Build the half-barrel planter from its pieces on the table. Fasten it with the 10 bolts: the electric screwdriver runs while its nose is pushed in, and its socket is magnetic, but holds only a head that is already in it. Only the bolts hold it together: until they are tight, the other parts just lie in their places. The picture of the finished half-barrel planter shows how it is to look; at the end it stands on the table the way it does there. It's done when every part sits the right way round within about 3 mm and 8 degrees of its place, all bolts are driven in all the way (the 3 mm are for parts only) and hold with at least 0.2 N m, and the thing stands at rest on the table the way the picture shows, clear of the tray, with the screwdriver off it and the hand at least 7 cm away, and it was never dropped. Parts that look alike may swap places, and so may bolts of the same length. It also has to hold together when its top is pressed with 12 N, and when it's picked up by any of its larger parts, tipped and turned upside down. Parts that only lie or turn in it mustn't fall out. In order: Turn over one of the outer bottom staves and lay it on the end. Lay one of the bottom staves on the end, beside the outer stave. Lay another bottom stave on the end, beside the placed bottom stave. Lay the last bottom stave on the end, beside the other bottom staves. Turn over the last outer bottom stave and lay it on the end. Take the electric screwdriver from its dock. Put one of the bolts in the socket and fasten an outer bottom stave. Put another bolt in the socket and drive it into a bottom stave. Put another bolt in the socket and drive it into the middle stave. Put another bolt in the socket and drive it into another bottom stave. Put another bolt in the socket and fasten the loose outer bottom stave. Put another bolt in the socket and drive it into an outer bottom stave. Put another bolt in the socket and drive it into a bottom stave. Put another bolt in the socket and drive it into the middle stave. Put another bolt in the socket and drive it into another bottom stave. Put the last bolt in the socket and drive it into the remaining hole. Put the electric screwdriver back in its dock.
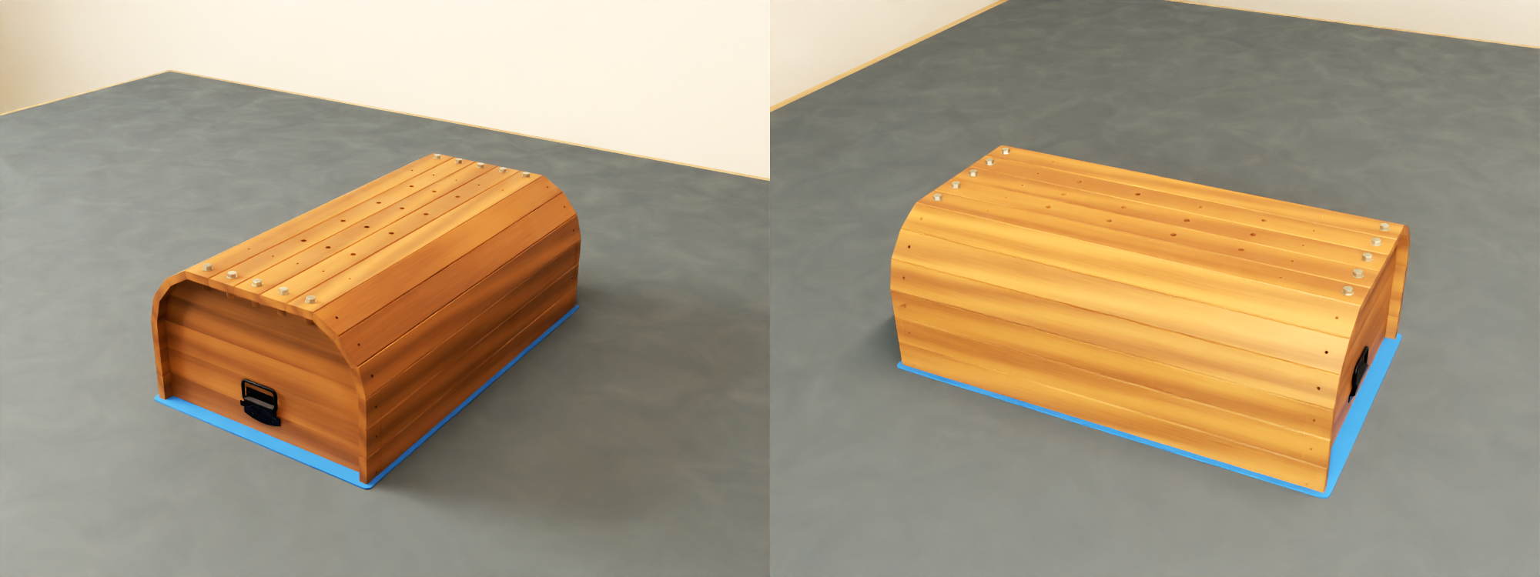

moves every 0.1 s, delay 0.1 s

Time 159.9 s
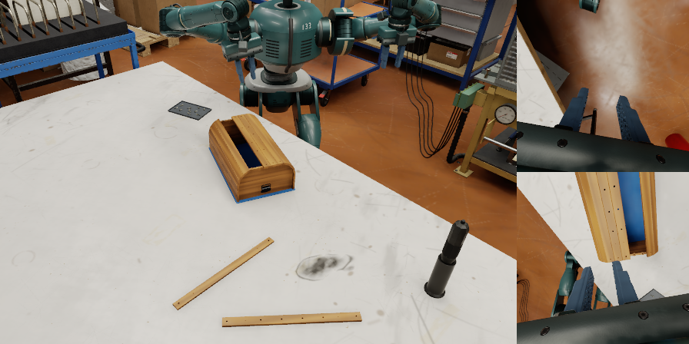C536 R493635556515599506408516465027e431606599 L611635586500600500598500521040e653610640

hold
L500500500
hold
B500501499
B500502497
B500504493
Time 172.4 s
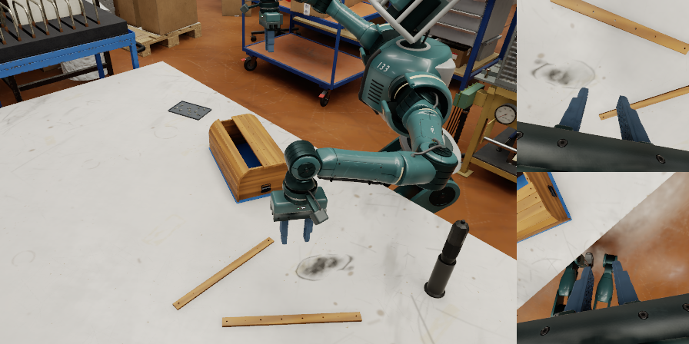C536 R511635616504599484477516596027e562605673 L522668416501600500403501475040e594628435

L499516473500450500500
L500516474499450500500
L500516475499451500500e491497503
L500517476499453500500
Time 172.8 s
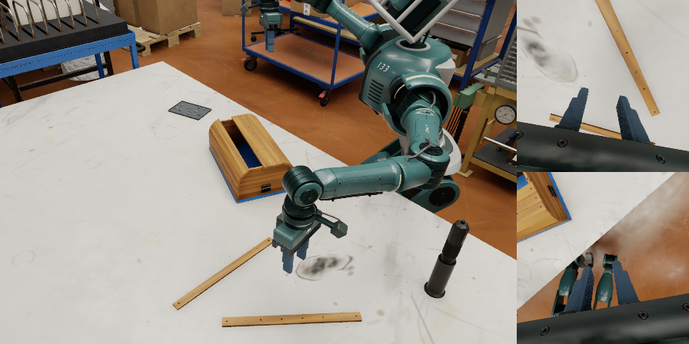C536 R511635616504599484477516596027e562605673 L522675405501600501444501417040e591628436

L498517477500460501500
L499520479500468500500
L499521481500476500500
L500523484499484500500
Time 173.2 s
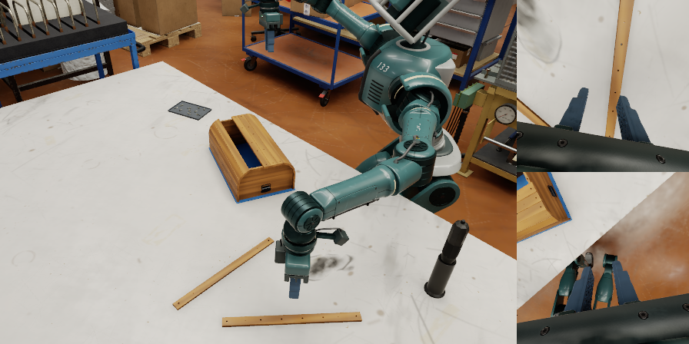C536 R511635616504599484477516596027e562605673 L522682397500600501491501400040e585628437

L500525487499492500500
L500525489500497500500
L499523493
L500521496
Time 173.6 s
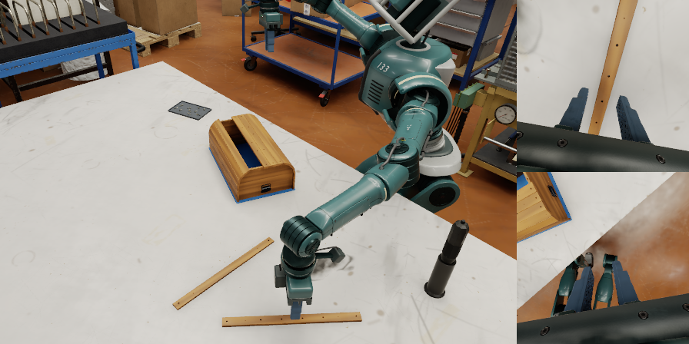C536 R511635616504599484477516596027e562605673 L522693390500600501507501400040e579631440

L500517498
L501513498
L500508500
L500505500
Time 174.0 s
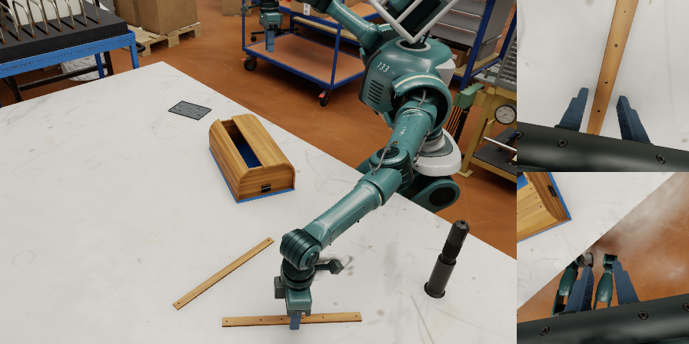C536 R511635616504599484477516596027e562605673 L522700390500600501506501400040e576635441

hold
hold
hold
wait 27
L500500500500500500497
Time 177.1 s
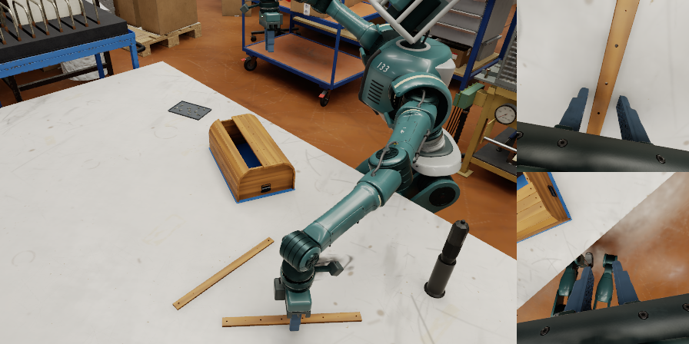C536 R511635616504599484477516596027e562605673 L522701390500600501506501400040e575635441

L500500500500500500496
L500501500
L500502500500500500497
hold
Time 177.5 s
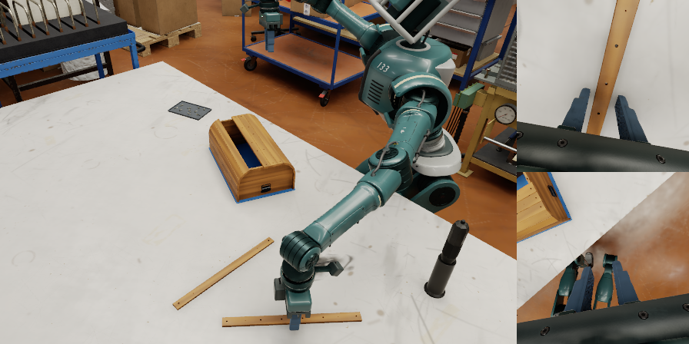C536 R511635616504599484477516596027e562605673 L522701390500600501506501400036e575635441

L500502500500500500497
L500502500
L500502500
L500502500
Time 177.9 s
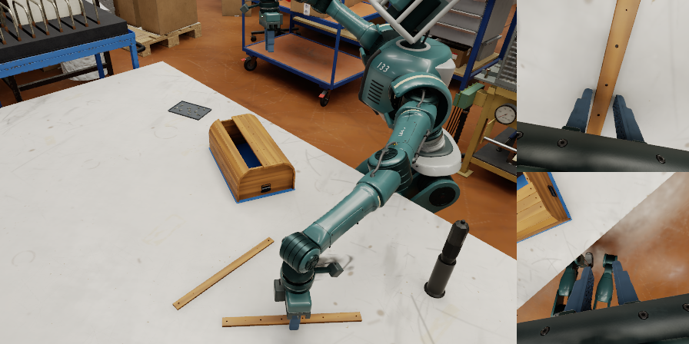C536 R511635616504599484477516596027e562605673 L522702390500600501506501400030e575636441

L500502500
L500500500
L500500500500500500503
L500500500500500500503
L500500500500500500497
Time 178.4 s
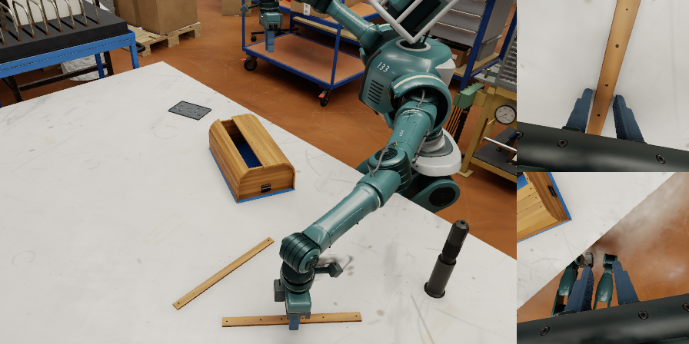C536 R511635616504599484477516596027e562605673 L522702390500600501506501400033e575636441

hold
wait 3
L500499500
L500498500
hold
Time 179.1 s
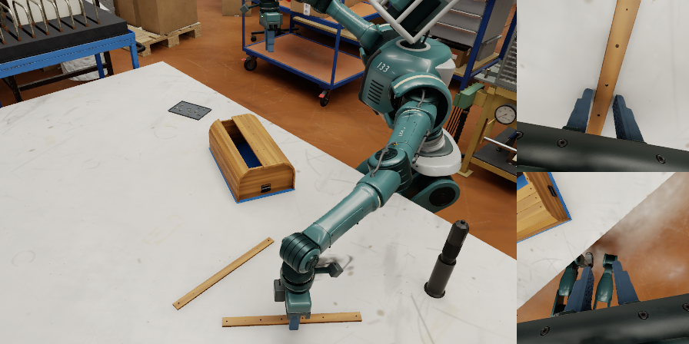C536 R511635616504599484477516596027e562605673 L522702390500600501506501400030e575636441

hold
L500500500500500500497
L499500500500500500509
L499500500500500500497
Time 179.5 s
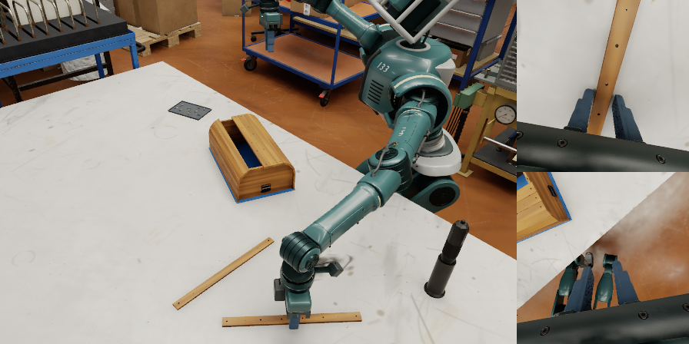C536 R511635616504599484477516596027e562605673 L522702390500600501506501400027e575636441

hold
hold
L501500500500500500497
hold
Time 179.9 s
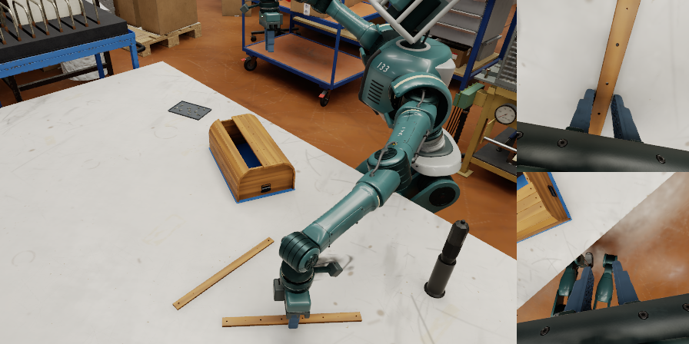C536 R511635616504599484477516596027e562605673 L522702390500600501506501400022e575636442

L500500500500500500497
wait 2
L500500500500500500496
L500500500500500500509
hold
